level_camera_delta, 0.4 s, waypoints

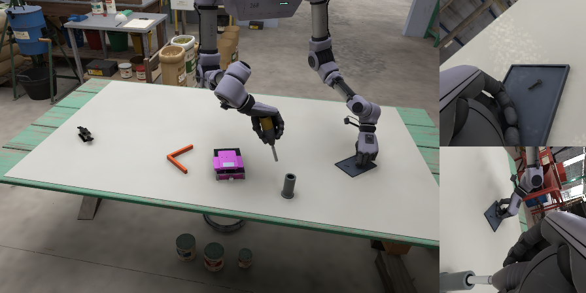R 178 591 891, 33 87 -37, 84 -9 54, 24, tips 14 25 124, 22 64 125, 5 64 125, -12 59 122, -31 59 109. L 594 828 1057, 0 100 0, 17 0 99, 0, tips 16 -38 107, 22 -56 108, 5 -44 74, -11 -40 65, -27 -38 59. Base. Camera 827, 1 58 82, 100 -1 0

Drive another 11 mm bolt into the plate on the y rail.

R500499500500500500485t504539484i499480492m500484492r500500500l500500500 L500502500t500497499i500503499m500500495r500500495l500500496 B500500500
